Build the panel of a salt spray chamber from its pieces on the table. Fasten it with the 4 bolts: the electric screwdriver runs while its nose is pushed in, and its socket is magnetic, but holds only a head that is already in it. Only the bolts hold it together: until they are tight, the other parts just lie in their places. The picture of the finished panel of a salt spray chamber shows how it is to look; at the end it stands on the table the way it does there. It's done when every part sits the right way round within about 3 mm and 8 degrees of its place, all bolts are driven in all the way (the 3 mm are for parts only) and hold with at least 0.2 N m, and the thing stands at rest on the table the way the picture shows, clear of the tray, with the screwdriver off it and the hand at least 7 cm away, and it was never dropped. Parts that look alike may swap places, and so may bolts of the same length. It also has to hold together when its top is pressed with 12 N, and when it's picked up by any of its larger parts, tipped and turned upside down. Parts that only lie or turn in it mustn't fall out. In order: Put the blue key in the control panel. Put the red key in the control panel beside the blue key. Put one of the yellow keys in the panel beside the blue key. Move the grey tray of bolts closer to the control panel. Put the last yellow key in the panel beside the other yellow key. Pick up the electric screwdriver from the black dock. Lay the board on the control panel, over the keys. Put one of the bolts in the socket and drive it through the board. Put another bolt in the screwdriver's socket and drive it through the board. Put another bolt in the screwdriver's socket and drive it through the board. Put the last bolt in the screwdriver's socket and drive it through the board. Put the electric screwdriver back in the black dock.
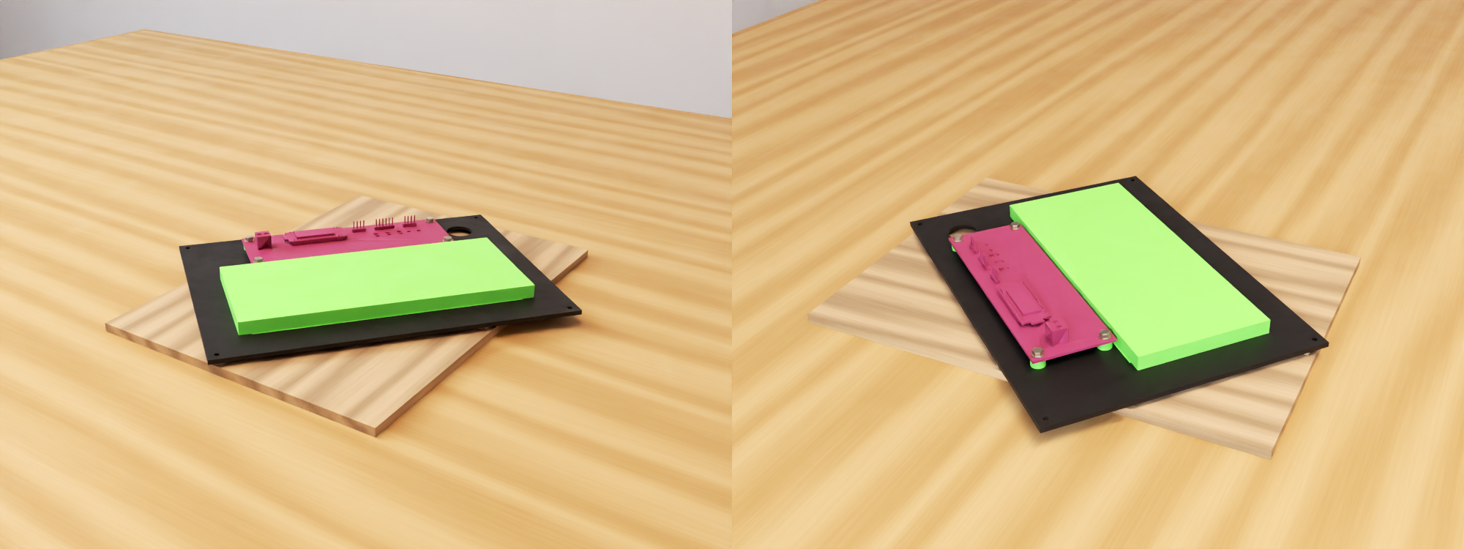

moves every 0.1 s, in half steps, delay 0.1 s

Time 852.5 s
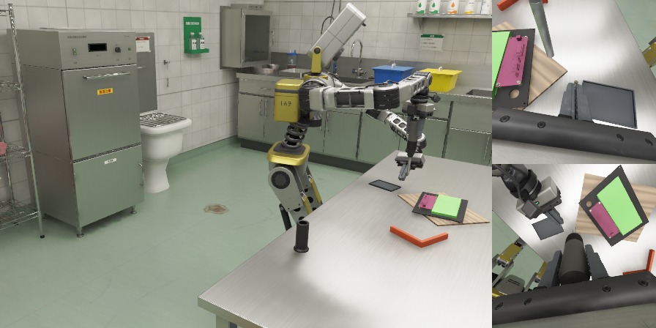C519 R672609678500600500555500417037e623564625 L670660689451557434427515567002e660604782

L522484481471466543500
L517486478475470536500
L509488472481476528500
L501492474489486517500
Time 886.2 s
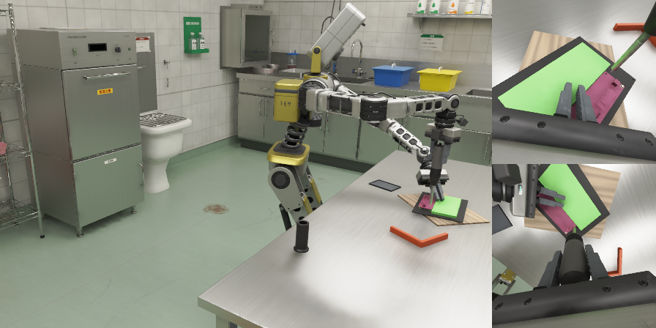C519 R679622632500600500555501417037e610571611 L694666646507560421400500491009e650605742

hold
hold
hold
hold
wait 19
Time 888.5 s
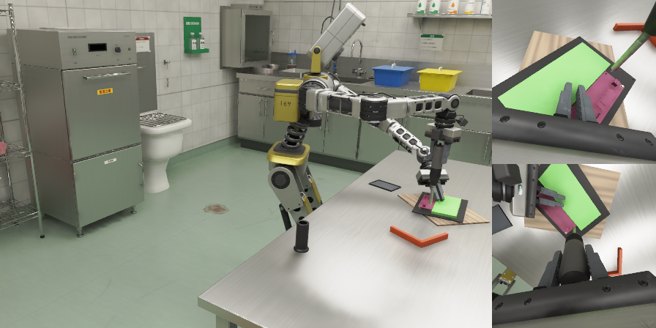C519 R679622632500600500555501417037e610571611 L694666646507560421400500491009e650605742

hold
hold
hold
hold
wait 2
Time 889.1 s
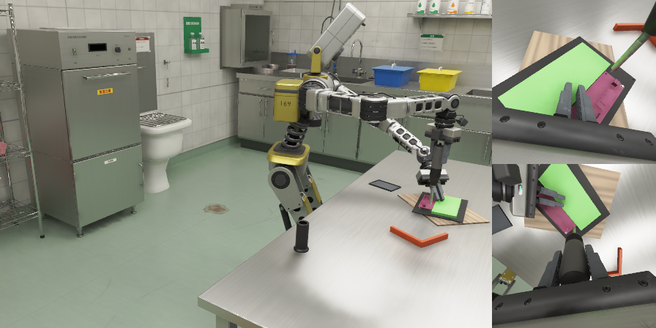C519 R679622632500600500555501417037e610571611 L694666646507560421400500491009e650605742

hold
hold
hold
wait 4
R503502499
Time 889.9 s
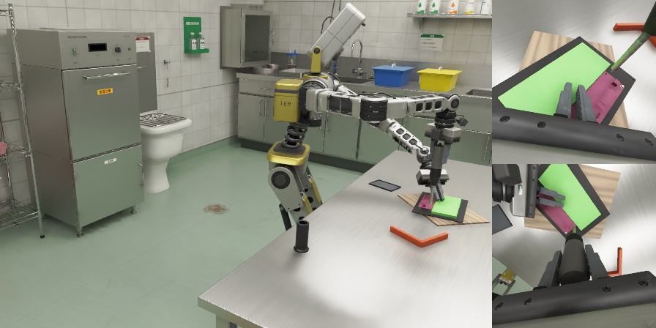C519 R679622632500600500555501417037e610571611 L694666646507560421400500491009e650605742

R506506499
R507506500
R506506502e503494502
R504506501 Le498500496
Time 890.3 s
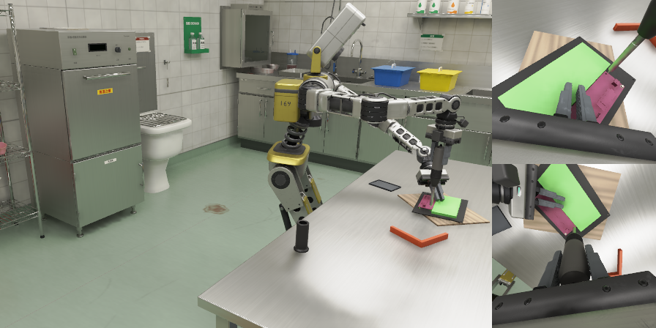C519 R680623632500600500555501417037e611572612 L694666646507560421400500491009e650605742

R503504499
R501504498
R501502498
R501502498
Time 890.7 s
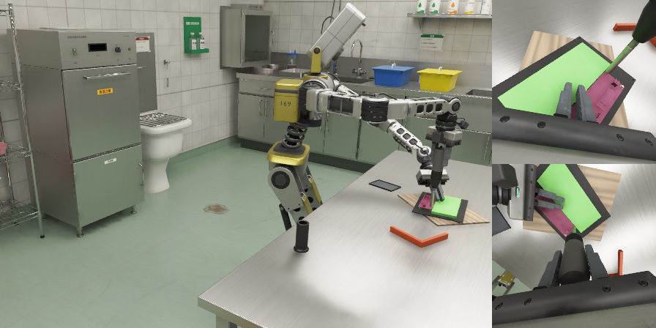C519 R680625632500600500555500417037e611572612 L694666646507560421400500491009e650604742

hold
hold
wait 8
R500500500
hold
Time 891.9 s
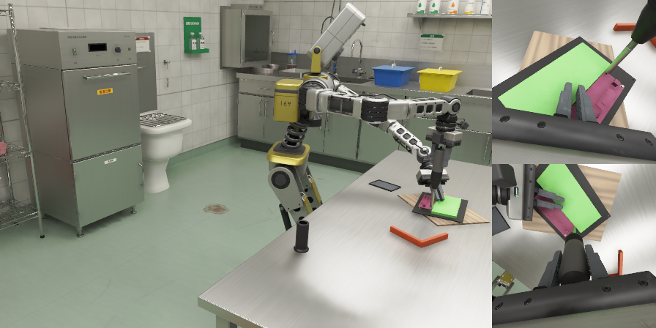C519 R680625632499600500555501417037e611572612 L694666646507560421400500491009e650604742

R502502501
hold
R502502501
hold
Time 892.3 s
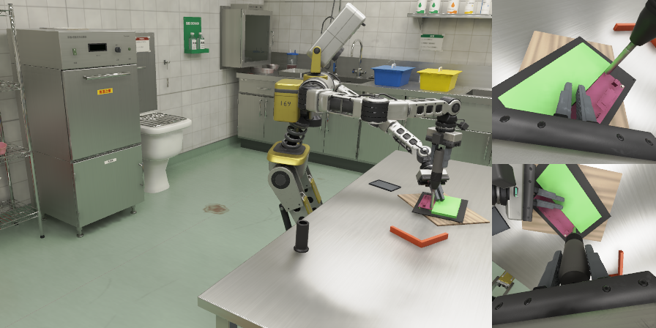C519 R680626632499600500555500417037e611572612 L694666646507560421400500491009e650604742

R500502500
R502500501501500498500
hold
hold
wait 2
